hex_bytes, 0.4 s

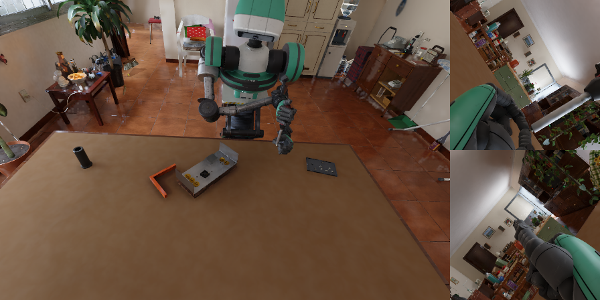R 322 415 666, 63 -8 -77, -78 -11 -62, 0, tips 67 94 80, 22 37 69, 5 32 58, -11 30 55, -28 37 68. L 278 604 709, -82 -20 -53, -56 7 83, 0, tips 18 -40 106, 19 -52 108, 7 -45 63, -11 -43 56, -22 -42 51. Base. Camera 1515, 5 68 74, 100 -7 0

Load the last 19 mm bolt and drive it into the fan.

802802803800800800FFF80080080080080080080080080080080080080080080080780D7F07907F37E5FFF800800800800800800800800800800800800800800800800800800
